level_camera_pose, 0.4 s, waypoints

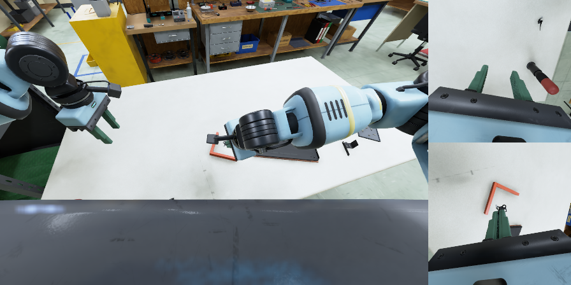R 54 416 275, -18 89 43, -31 -46 83, 1. L -309 337 263, 1 100 0, 0 0 -100, 47. Base. Head 0 56. Camera 1359, 0 83 56, 100 0 0
R514604319482589543469454583001 L423584316501600500500500400047 B500500500 E500500

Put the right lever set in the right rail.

R517607319499593537507463593000
